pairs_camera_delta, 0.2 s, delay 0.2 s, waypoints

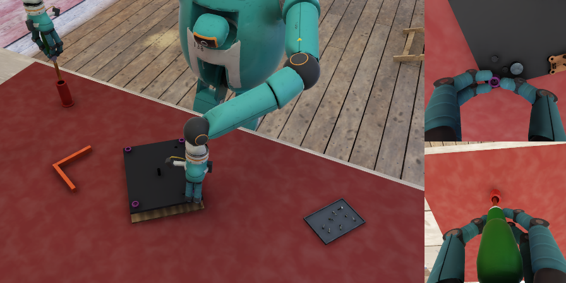R -553 -304 1282, -1 71 70, 89 32 -32, 12, tips 0 -16 144, 12 19 146, -12 7 146. L -47 150 1076, -5 75 66, 14 -65 74, 11, tips 0 15 129, 12 -13 131, -12 -13 131. Base. Camera 918, 1 -71 -70

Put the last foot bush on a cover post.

R: position x=+0 y=-1 z=-1 grip=-12 thumb thumb_x=+0 thumb_y=+20 thumb_z=-9 index index_x=+0 index_y=-25 index_z=-12 middle middle_x=+0 middle_y=-7 middle_z=-3 | L: position x=+0 y=+0 z=+0 grip=-2 thumb thumb_x=+0 thumb_y=-1 thumb_z=+0 index index_x=+0 index_y=+1 index_z=+0 middle middle_x=+0 middle_y=+2 middle_z=+0 | base forward=+0 left=+0 turn_left=+0.0
